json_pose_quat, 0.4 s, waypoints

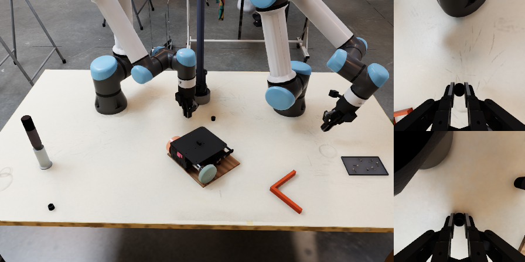R 138 -55 25, 0 0 -100, 71 71 0, 18. L 295 518 87, -13 -33 -94, -32 91 -27, 18. Camera 1334 13 937, -76 -2 -65, -2 100 0
{"right": {"position": [0.138, -0.055, 0.025], "rotation": [0.002, 0.382, 0.924, -0.001], "gripper": 0.018}, "left": {"position": [0.295, 0.518, 0.087], "rotation": [0.092, 0.148, -0.973, 0.154], "gripper": 0.018}}

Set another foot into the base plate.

{"right": {"position": [0.138, -0.055, 0.024], "rotation": [0.002, 0.382, 0.924, -0.002], "gripper": 0.000}, "left": {"position": [0.327, 0.427, 0.101], "rotation": [0.190, 0.195, -0.942, 0.198], "gripper": 0.000}}
